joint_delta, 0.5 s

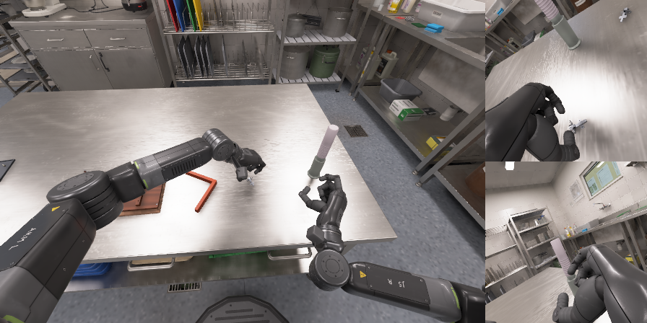R joints 18 52 -67 130 -61 -89 155, 416 -223 151, 93 26 -25, 34 -84 42, 19, tips 17 24 106, 17 71 107, 6 43 74, -10 40 66, -21 39 59. L joints 69 14 -80 73 70 -49 -6, 534 -63 36, 0 0 -100, -46 89 0, 17, tips 17 -25 106, 17 -70 108, 6 -44 74, -10 -40 66, -21 -39 59. Torso joints 273. Base. Camera 101 -7 601, 67 -4 -74, -6 -100 0

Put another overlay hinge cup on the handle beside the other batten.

R500500500499499500500501t500500500i500500500m500500499r500500499l500500500 L486495497488489513500501t500500501i500501500m500500500r500500500l500500500 B500500500
